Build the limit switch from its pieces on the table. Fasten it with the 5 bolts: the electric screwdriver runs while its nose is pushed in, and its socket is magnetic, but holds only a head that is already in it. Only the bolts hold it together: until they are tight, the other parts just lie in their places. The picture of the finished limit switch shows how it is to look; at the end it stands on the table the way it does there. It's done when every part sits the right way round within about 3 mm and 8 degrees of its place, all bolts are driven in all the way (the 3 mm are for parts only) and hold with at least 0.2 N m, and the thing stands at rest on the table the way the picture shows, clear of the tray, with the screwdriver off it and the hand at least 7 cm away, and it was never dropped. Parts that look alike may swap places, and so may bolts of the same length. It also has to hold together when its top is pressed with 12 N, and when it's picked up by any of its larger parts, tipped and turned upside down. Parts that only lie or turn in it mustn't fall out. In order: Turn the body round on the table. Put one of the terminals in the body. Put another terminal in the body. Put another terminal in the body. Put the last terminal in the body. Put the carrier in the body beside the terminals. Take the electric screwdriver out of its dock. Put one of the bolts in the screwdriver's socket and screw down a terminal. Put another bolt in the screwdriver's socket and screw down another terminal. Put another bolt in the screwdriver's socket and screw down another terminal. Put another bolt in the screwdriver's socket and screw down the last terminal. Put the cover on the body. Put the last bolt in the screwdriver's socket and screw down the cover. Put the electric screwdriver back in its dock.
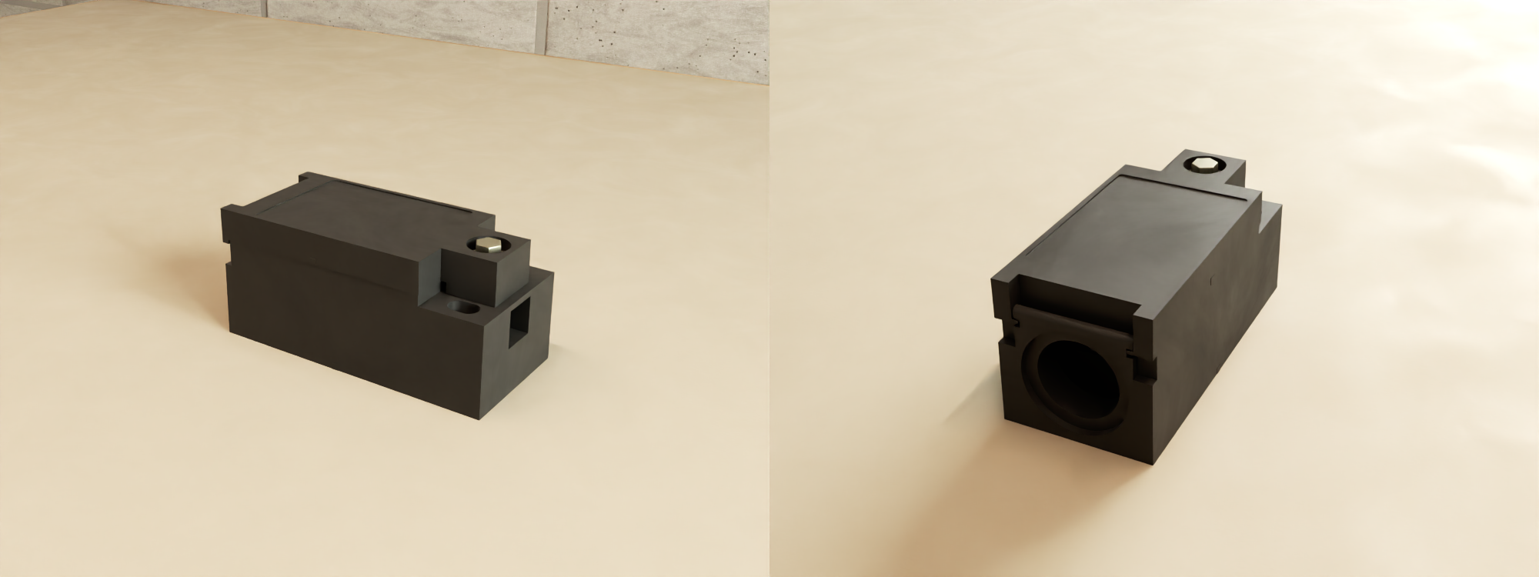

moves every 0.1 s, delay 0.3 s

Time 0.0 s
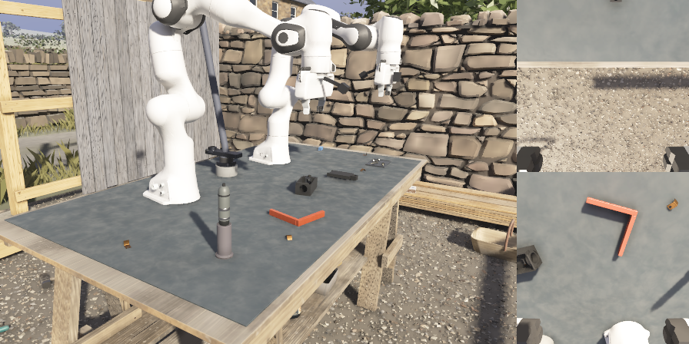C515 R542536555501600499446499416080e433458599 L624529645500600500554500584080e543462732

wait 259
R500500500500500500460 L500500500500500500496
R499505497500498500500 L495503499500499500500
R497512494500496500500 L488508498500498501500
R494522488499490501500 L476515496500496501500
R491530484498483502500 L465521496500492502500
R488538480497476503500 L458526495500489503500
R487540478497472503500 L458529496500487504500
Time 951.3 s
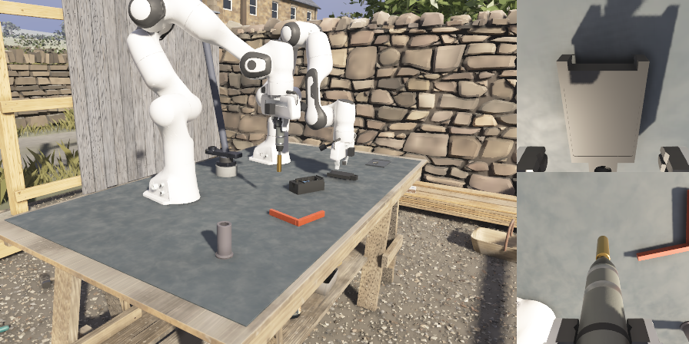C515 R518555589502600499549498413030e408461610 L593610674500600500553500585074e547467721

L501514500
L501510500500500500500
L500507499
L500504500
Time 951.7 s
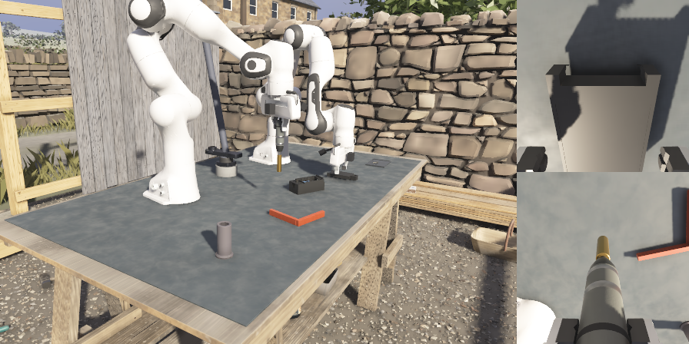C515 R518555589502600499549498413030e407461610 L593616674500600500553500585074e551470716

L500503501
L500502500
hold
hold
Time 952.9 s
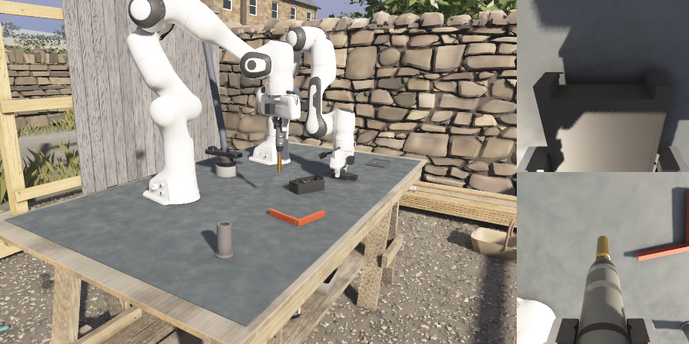C515 R518555589502600499549498413030e408461610 L593619674500600500553500585061e553473714

L500500500500500500494
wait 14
L500498500
L500494500
L499486498500502500500
L498475495500505500500
L495466491500512500500
L492462487501521501500
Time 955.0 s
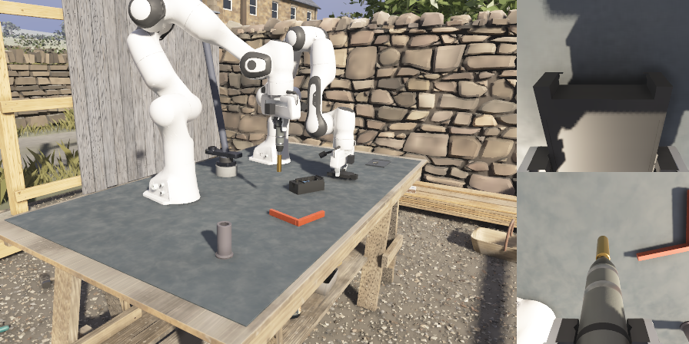C515 R518555589502600499549498413030e408461610 L593618674500600500553500585061e553472714

L488464484502529501500
L484468481502534502500
L479473478501536502500
L476479475501537502500
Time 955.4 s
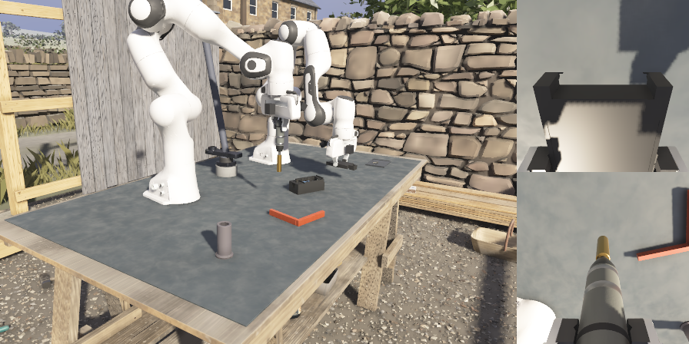C515 R518555589502600499549498413030e408461610 L590604670499600501571500571061e545465723

L475484473501537502500
L477487472501537503500
L477490473501537503500
L475493473501537503500
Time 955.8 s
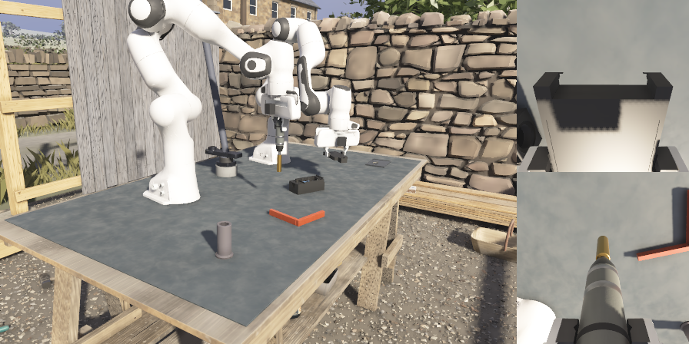C515 R518555589502600499549498413030e408461610 L582594661498600503597501525061e539462730

L473497473500536503500
L473499472500536503500
L473503471500536503500
L473506471500536503500
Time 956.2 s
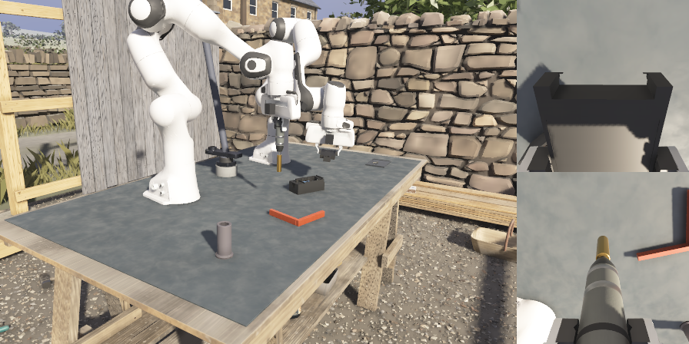C515 R518555589502600499549498413030e408461610 L572590649496600506595506471061e537462727

L475513472499531504500
L477520474499524503500
L482523479499515502500
L488520486499508501500e502512479
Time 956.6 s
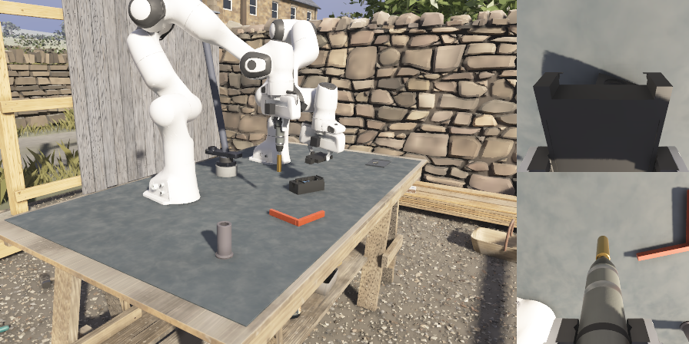C515 R518555589502600499549498413030e408461610 L561592637495600509568510427061e537465721

L494513492
hold
hold
L500500500500500500500
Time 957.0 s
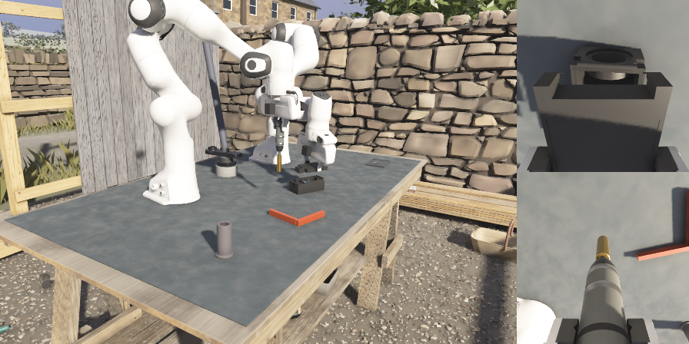C515 R518555589502600499549498413030e407461610 L554600630494599509551511415061e539470711

hold
hold
hold
hold
hold
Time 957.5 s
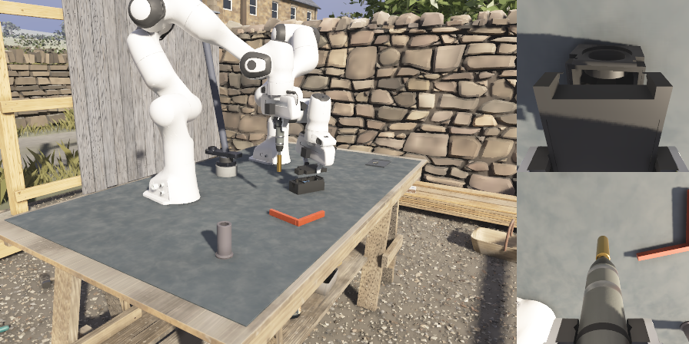C515 R518555589502600499549498413030e408461610 L553601629494599509551511415061e539471709

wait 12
L500500500500501500500
hold
hold
hold
hold
hold
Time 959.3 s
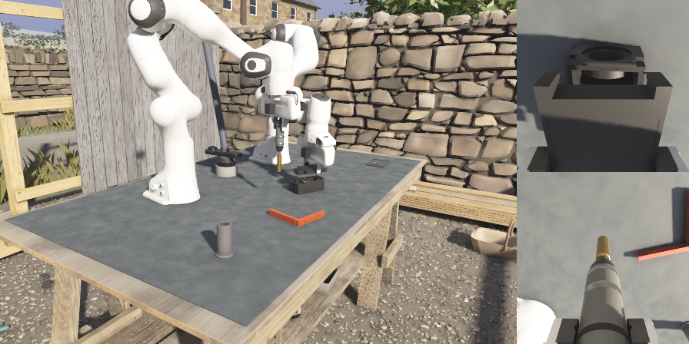C515 R518555589502600499549498413030e408461610 L554601629494599509551511414061e539471709

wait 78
L500503500
L499506500
L499511500
L499513499
L499513500
L500510500
L500507500
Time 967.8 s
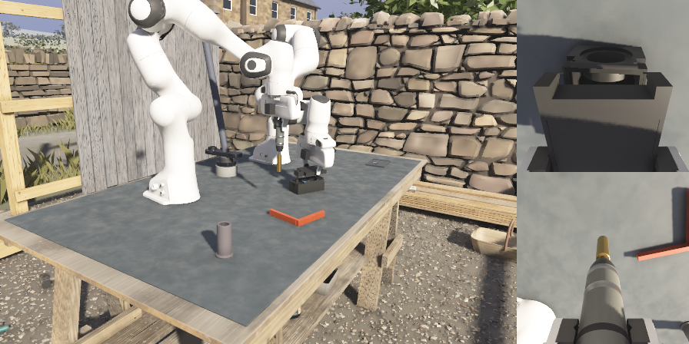C515 R518555589502600499549498413030e408461610 L553604629494599509551511414061e540473707

L500505500
hold
hold
L499500501
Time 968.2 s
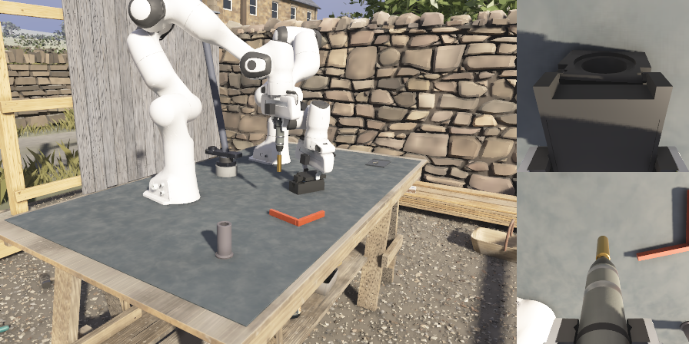C515 R518555589502600499549498413030e408461610 L553608629494599509551511414061e541474705

L499500501499500499500
L499501501497500498500
L499501501496500497500
L499502501495499497500
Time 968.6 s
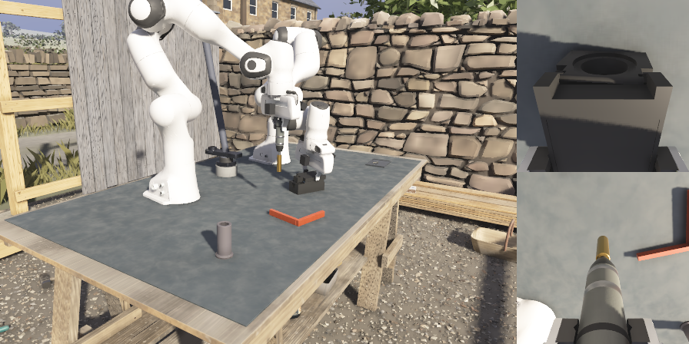C515 R518555589502600499549498413030e408461610 L553609629495599509551511414061e541474704

L498502501495499498500
L498502501497500498500
L499502500498500499500
L499502500
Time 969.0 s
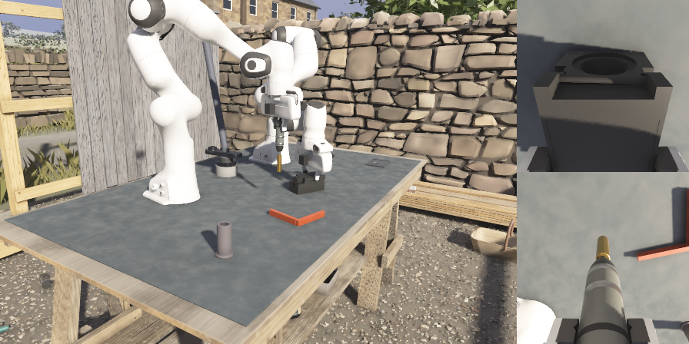C515 R518555589502600499549498413030e408461610 L553609630498600503552503414061e540474705

L499502500
hold
L498502499
hold
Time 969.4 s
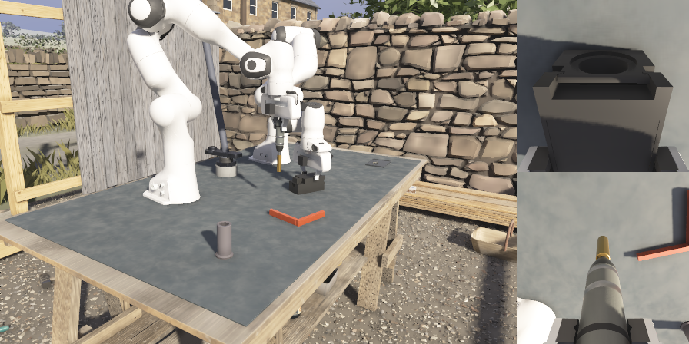C515 R518555589502600499549498413030e408461610 L552610630500600500552500414061e539473705

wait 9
L498502500500500500515
L498502500500500500514
L499501500
L499498500
L500492500
L500486501
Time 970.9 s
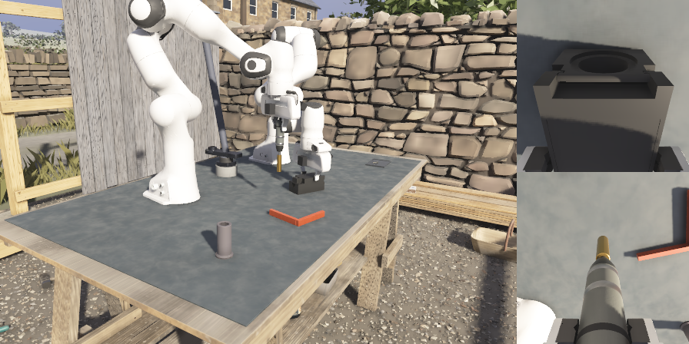C515 R518555589502600499549498413030e408461610 L552610630500600500552500414075e539474705

L500483501
L500481500
L500483499
L501487499
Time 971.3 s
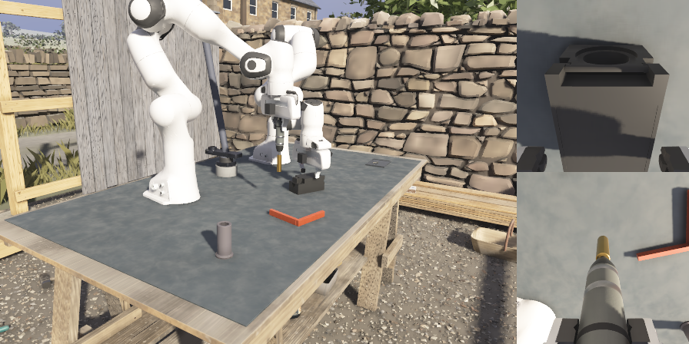C515 R518555589502600499549498413030e408461610 L552606630500600500552500415075e539472707

L501492500
L500496500
hold
hold
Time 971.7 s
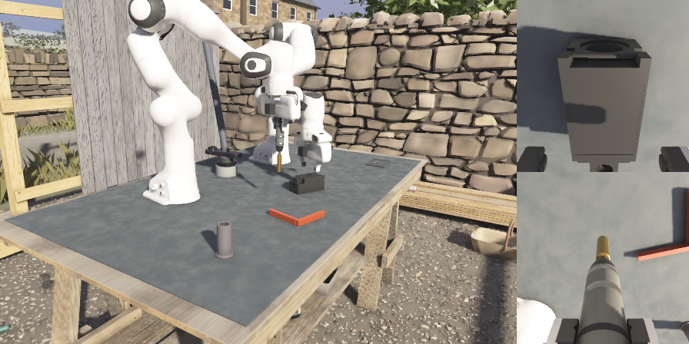C515 R518555589502600499549498413030e408461610 L552600630500600500552500415075e537469711

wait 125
L501500500500500500494
L506497502500501500500
L514494504500502500500
L527492507500504500494
L539492511500506500500
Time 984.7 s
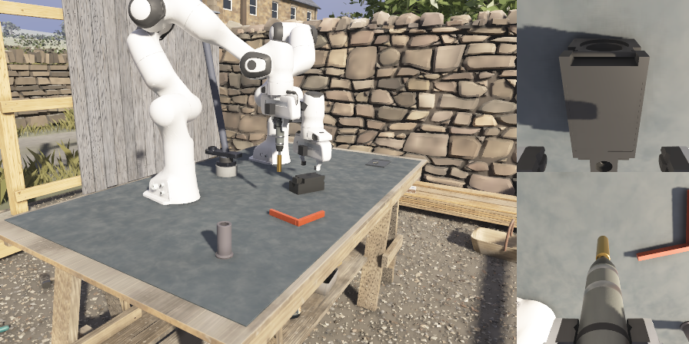C515 R518555589502600499549498413030e408461610 L552600630500600500552500414075e537469712

L548494516500507500494
L551496519500508500500
L550498521500508500494
L548498522500508500500
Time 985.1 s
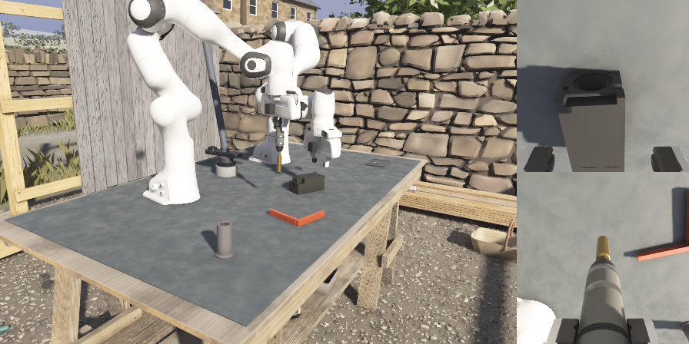C515 R518555589502600499549498413030e407461610 L567596634500600500544500410058e540467716

L548500525500508500494
L548502527500507500500
L547503529500507500494
L546503530500508500500
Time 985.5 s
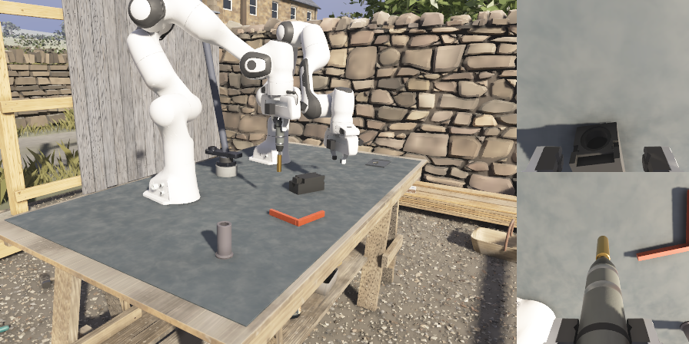C515 R518555589502600499549498413030e407461610 L585596642499600500534500406047e544467719

L544503533500508500494
L541505535500507500500
L539507538500507500494
L538509540500507499500
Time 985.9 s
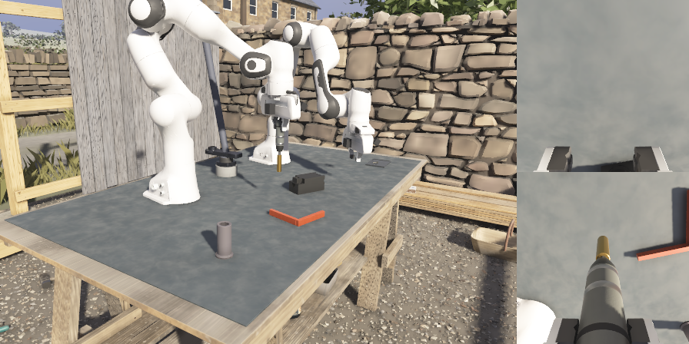C515 R518555589502600499549498413030e407461610 L604597654499600500523500403035e550468722

L536508541500507499494
L533507541500507500500
L532508544500507500494e512503507
L531509547500508500500
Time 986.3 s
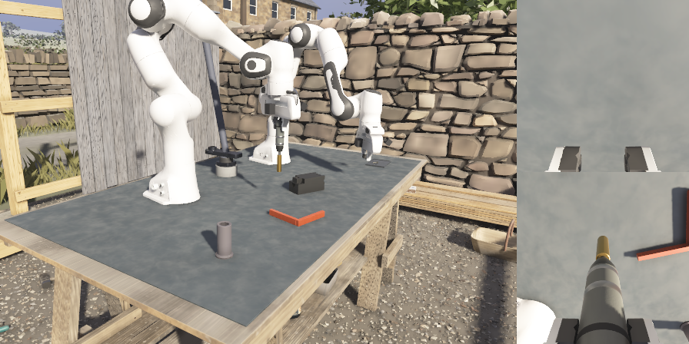C515 R518555589502600499549498413030e407461610 L620600670499600500512500401023e556469725

L528509549500508499494
L526509550500507499500
L522510550501507500500
L520511551501507500500
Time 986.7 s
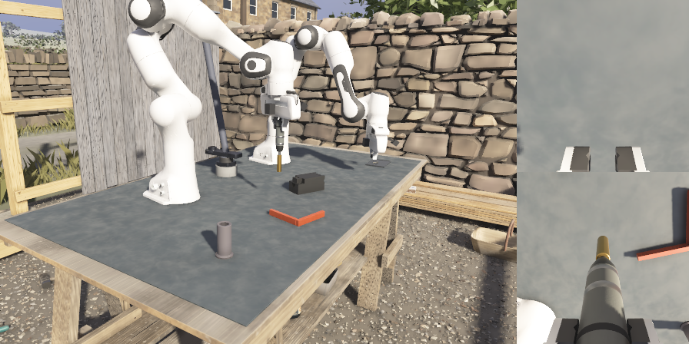C515 R518555589502600499549498413030e408461610 L633603689499600499500499400011e562470729

L518510551500507499500
L516510552500507499500
L516509551500507500500
L515509550500507500500
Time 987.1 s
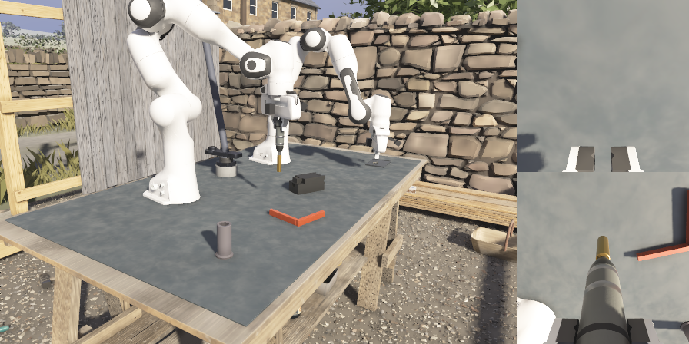C515 R518555589502600499549498413030e407461610 L642607710499600500489500401010e567472735

L511512549501507500500
L508514545501506499500
L504513533500504500500
L502509520500502500500
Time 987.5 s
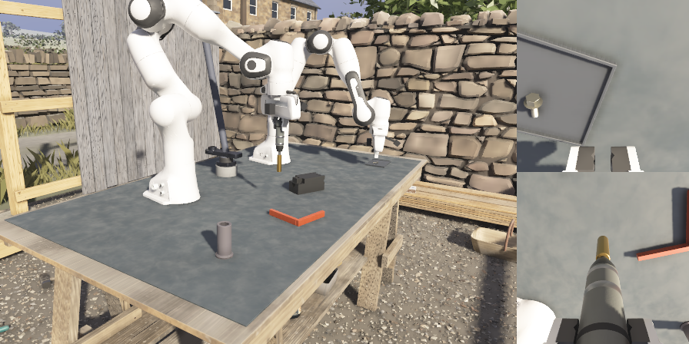C515 R518555589502600499549498413030e407461610 L649611731499600499478499403010e573474742

L500505507
hold
hold
L500499500
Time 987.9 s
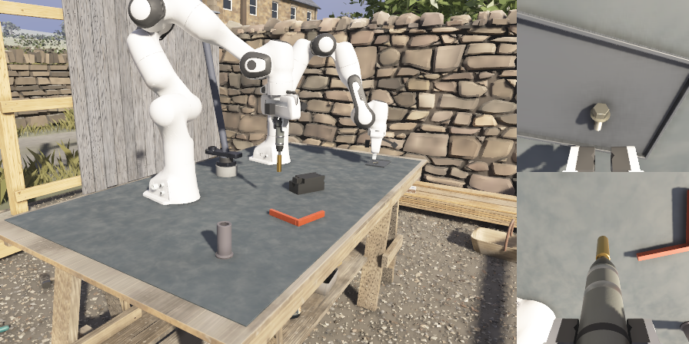C515 R518555589502600499549498413030e407461610 L650616743499600500472499404010e577477748

hold
hold
L500500500500501500500
hold
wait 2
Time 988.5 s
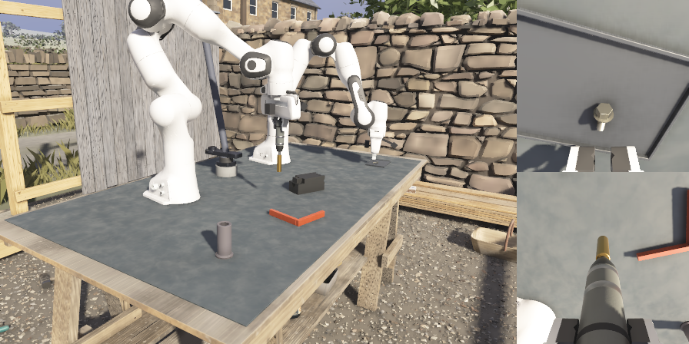C515 R518555589502600499549498413030e408461610 L650616743499600500472500404010e577477748

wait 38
L500501500
L500504500e502502496
L500507500
L501509499500499500500
L501509499
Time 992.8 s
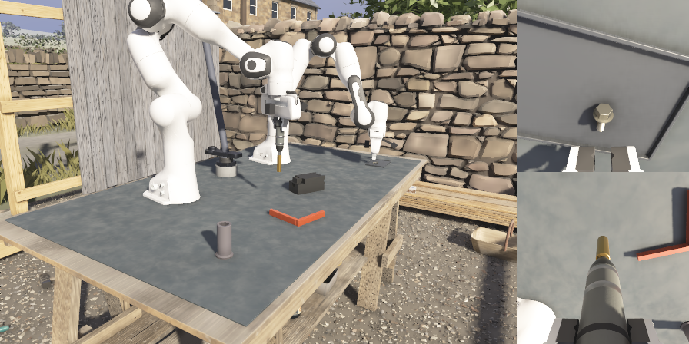C515 R518555589502600499549498413030e408461610 L650616743499600500472500404010e577477748

L501508499
L502506500
L501505500
L501504499
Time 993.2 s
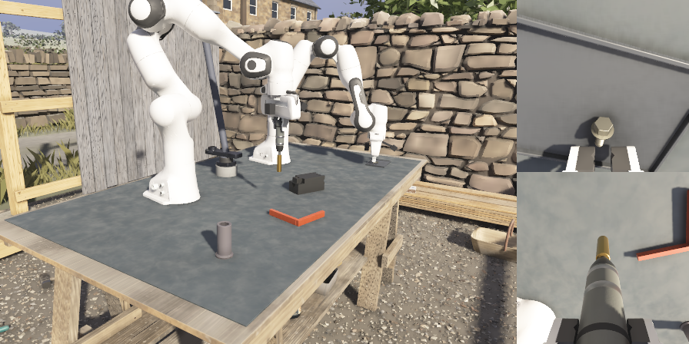C515 R518555589502600499549498413030e408461610 L650620743499600500472500404010e580479747

L501503499
L501502499
L501501500
hold
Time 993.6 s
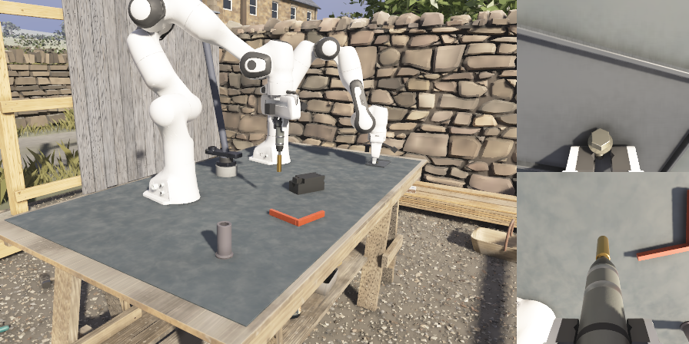C515 R518555589502600499549498413030e408461610 L651622743499600500472500404010e581481747

L500500500500500500490
L500500500
hold
hold
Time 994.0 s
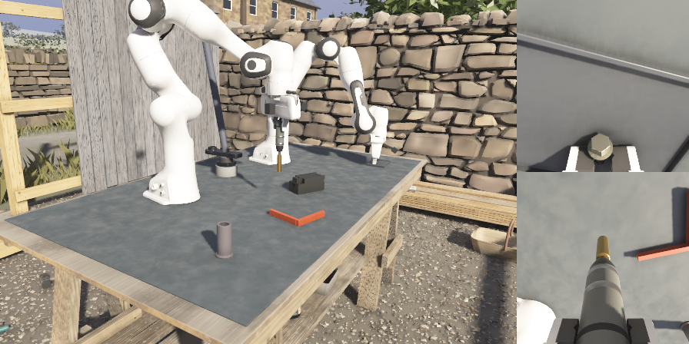C515 R518555589502600499549498413030e408461610 L651622742499600500472500404010e582481746

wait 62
L500499500
R499500500 L499496499
R498501500 L497492497
L493485491
L486480483
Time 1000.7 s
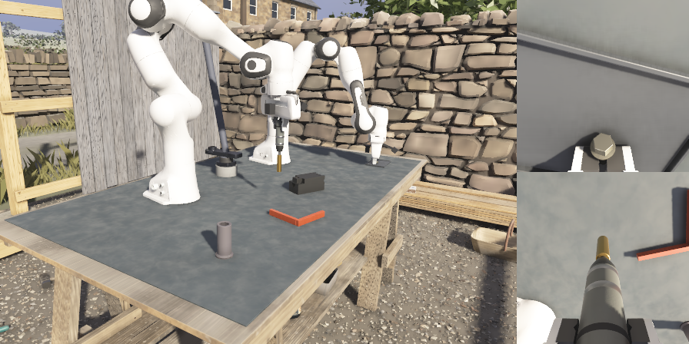C515 R518555589502600499549498413030e408461610 L651622742499600500472500404005e582481746

L478477475
L470479469500499501500
L466482465500496502500
L464486461501491504500
